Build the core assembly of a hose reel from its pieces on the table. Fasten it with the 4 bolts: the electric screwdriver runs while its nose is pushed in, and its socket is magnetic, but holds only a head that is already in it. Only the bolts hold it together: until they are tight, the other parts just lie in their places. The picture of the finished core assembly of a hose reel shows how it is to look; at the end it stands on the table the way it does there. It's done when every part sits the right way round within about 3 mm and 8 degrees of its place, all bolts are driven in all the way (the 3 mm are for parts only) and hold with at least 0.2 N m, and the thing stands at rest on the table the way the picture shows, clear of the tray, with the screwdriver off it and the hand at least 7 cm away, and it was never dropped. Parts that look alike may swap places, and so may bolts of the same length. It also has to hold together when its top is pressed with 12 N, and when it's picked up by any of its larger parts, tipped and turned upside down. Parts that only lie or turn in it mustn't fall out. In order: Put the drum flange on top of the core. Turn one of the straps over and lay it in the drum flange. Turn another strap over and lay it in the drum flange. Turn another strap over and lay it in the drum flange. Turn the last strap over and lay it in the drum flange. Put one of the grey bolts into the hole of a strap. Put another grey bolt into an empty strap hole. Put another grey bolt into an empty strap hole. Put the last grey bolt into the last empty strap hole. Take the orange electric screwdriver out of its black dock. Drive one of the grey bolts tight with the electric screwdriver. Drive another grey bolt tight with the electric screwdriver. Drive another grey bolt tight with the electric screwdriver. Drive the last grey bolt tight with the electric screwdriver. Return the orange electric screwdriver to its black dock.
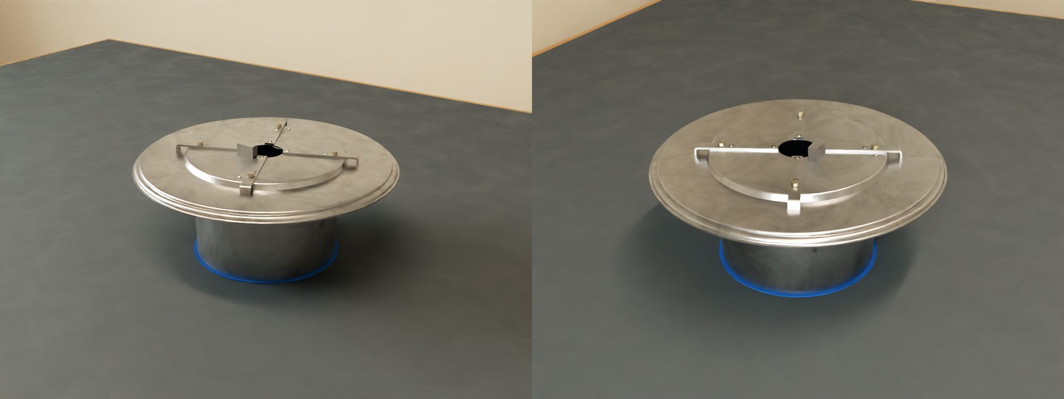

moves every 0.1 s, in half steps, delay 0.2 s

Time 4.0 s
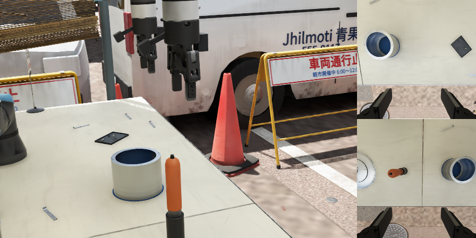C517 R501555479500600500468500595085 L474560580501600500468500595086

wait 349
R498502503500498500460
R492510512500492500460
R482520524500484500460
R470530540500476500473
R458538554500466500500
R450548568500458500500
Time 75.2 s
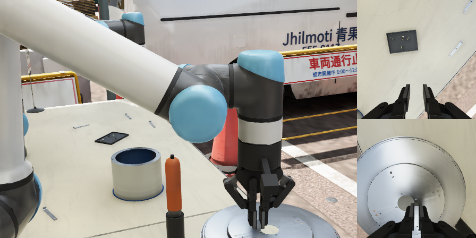C517 R533601428500600499400500498007 L460598638501600500561500579025

R495478594503502499500 L477556588501542498500
R495474594501502498500 L480556587503540499500
R493472593500502500500 L484554580503538499500
R485476595500502500500 L489552566502532501500
R478482595501502498500 L492546550500526500500
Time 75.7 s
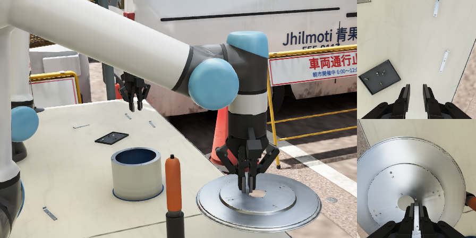C517 R532596454500600499400500500007 L454613662500600500586500550025

R468486596501502498500 L495532530501516498500
R459488597 L498516515503508499500
R454488594503502499500 L502504504
R450488589 L502502501
R447488587500502500500
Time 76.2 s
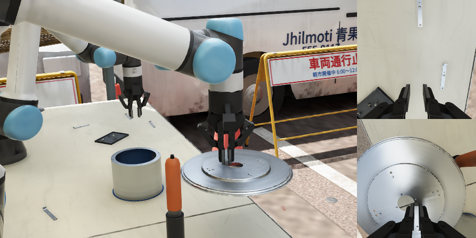C517 R523592481500600498400500502007 L452622672500600500594500534025

R442490587500502500500
R441494588
R439494589503502499500
R432494580500504500500
R425496573
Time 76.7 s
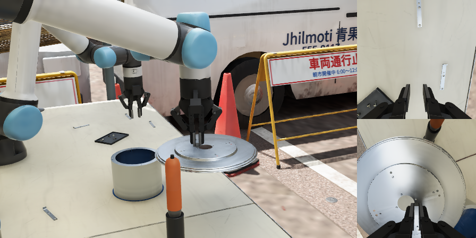C517 R507590505500600499400501505007 L452622672500600501594500535025

R418502566
R407508560502502501500
R398510551
R394510547501502498500
R397514539501502498500
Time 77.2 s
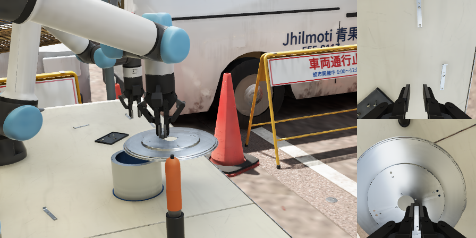C517 R484591524500600498400500507007 L452622672500600501594500535025

R411522531
R443530523
R470536514
R493536507
R502534504500502500500
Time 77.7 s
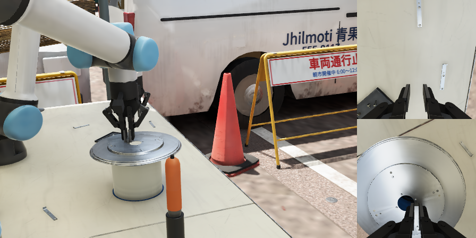C517 R461598532501600499400501508007 L452622672500600501594500535025

R503524502
R503510499500500500500
R501502498
hold
R500498500
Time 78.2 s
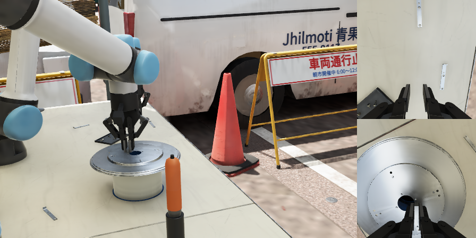C517 R461605533500600499400500509007 L452622672500600501594500535025

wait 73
R501500498
R501502498
R500504500
R500502500
R500502500
R502500501
